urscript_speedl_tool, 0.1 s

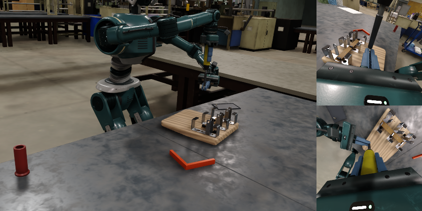R 264 264 1531, 0 100 0, 23 0 -97, 33. L 266 422 1541, -35 23 -91, -93 0 36, 3. Base. Camera 1353, 2 33 94, 100 -5 0

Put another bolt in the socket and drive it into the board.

speedl(in_tool([-0.010, 0.006, 0.011, 0.00, 0.00, 0.00]), a=5) # right
rq_move(255) # right
speedl(in_tool([0.000, 0.000, 0.000, 0.00, 0.00, 0.00]), a=5) # left
rq_move(255) # left
set_base([0.000, 0.000, 0.00])
